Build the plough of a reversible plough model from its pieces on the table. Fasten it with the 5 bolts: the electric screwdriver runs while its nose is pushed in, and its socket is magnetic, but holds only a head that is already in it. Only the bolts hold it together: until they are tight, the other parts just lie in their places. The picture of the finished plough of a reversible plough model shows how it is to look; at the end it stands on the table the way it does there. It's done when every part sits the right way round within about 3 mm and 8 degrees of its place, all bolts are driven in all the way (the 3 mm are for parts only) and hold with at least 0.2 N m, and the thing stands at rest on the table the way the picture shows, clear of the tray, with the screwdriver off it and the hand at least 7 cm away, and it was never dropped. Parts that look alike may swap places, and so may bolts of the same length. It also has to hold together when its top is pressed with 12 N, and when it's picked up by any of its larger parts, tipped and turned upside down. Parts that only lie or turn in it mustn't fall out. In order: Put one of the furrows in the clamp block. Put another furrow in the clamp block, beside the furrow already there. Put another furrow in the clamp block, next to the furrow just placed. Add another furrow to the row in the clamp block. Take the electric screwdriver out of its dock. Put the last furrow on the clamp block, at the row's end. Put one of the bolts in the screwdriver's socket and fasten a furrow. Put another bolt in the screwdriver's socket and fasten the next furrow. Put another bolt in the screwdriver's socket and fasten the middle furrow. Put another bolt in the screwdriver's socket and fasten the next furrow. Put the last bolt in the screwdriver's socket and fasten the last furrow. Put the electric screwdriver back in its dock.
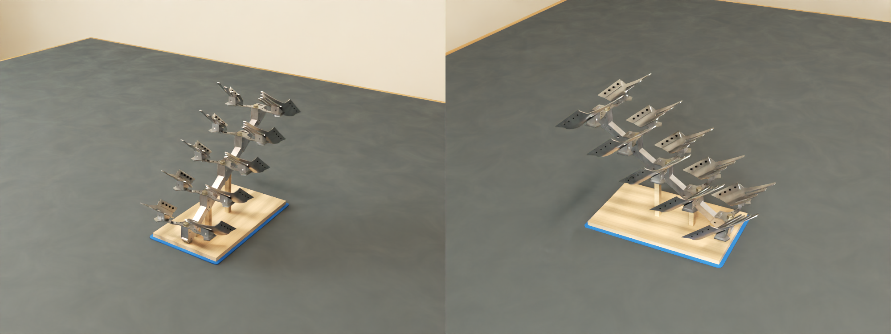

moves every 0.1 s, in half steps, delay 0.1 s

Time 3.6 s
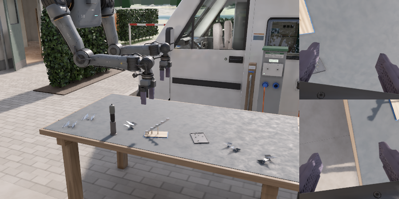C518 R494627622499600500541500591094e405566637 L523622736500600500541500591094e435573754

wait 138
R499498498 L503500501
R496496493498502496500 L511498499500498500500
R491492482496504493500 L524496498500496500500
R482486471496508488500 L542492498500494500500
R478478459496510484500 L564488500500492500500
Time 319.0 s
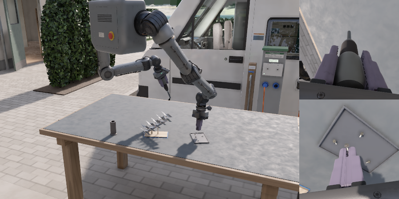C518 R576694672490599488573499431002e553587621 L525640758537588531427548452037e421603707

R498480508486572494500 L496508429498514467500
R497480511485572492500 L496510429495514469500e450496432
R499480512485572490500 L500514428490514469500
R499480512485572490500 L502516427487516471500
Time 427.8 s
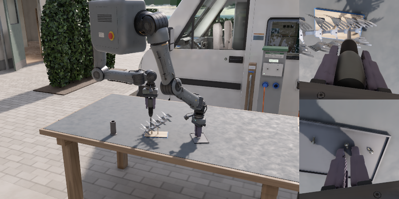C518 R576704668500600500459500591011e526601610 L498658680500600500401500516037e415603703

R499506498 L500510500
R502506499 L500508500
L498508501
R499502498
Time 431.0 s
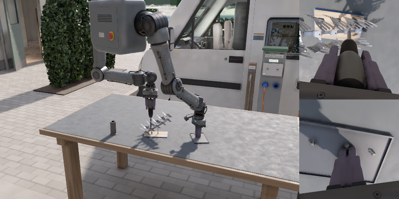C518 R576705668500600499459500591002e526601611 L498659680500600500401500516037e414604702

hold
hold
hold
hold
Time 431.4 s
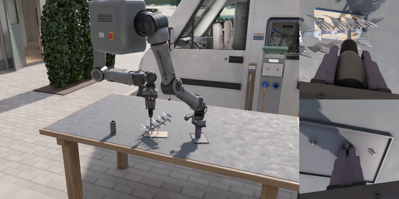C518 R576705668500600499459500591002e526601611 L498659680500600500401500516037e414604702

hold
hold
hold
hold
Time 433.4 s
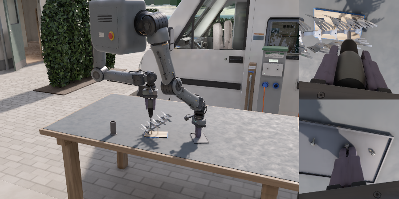C518 R576705668500600499459500591002e526601611 L498659680500600500401500516037e414604702

hold
hold
hold
hold
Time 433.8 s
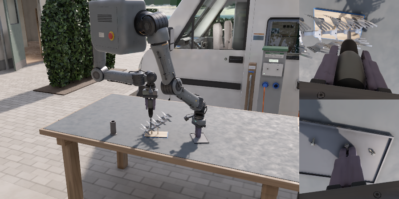C518 R576705668500600500459500591002e526601611 L498659680500600500401500516037e414604702

hold
hold
hold
hold
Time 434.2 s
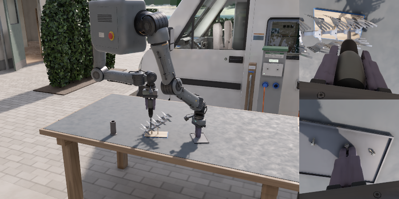C518 R576705668500600499459500591002e526601611 L498659680500600500401500516037e414604702

hold
hold
hold
hold
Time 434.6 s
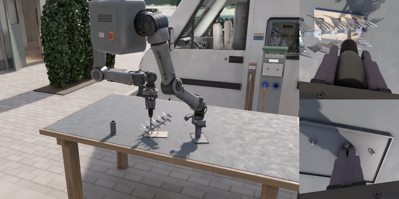C518 R576705668500600500459500591002e526601611 L498659680500600500401500516037e414604702

hold
hold
hold
hold
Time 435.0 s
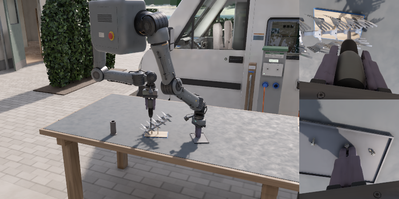C518 R576705668500600500459500591002e526601611 L498659680500600500401500516037e414604702

hold
hold
hold
hold
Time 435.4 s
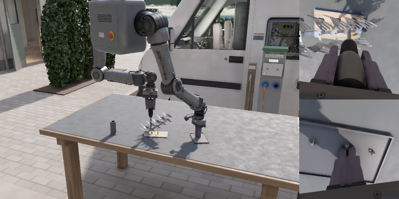C518 R576705668500600499459500591002e526601611 L498659680500600500401500516037e414604702

hold
hold
hold
hold
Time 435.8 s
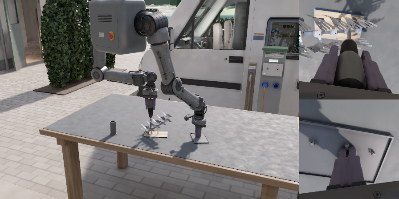C518 R576705668500600499459500591002e526601611 L498659680500600500401500516037e414604702

hold
hold
hold
hold
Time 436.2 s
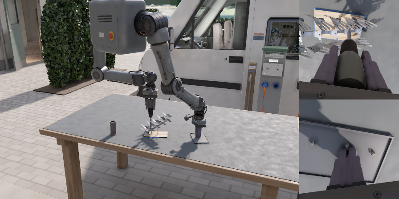C518 R576705668500600500459500591002e526601611 L498659680500600500401500516037e414604702

hold
hold
hold
hold
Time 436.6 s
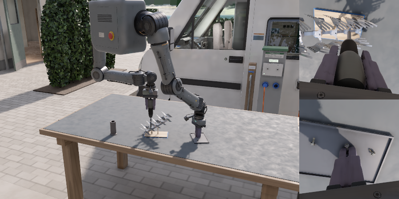C518 R576705668500600499459500591002e526601611 L498659680500600500401500516037e414604702

hold
hold
hold
hold
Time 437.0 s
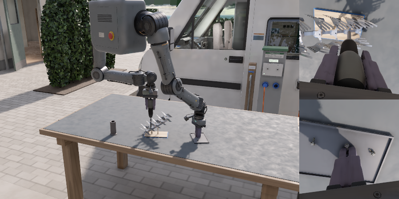C518 R576705668500600500459500591002e526601611 L498659680500600500401500516037e414604702

hold
hold
hold
hold
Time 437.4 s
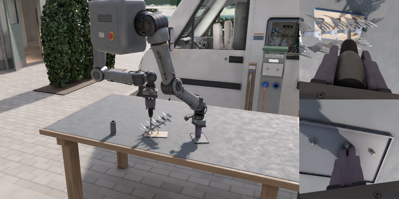C518 R576705668500600500459500591002e526601611 L498659680500600500401500516037e414604702

hold
hold
hold
hold
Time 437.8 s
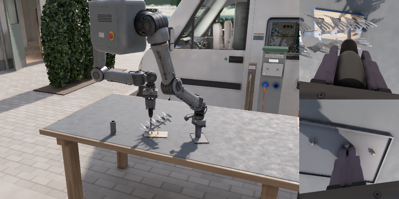C518 R576705668500600500459500591002e526601611 L498659680500600500401500516037e414604702

hold
hold
hold
hold
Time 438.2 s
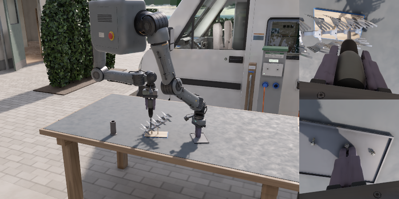C518 R576705668500600500459500591002e526601611 L498659680500600500401500516037e414604702

hold
hold
hold
R498502501
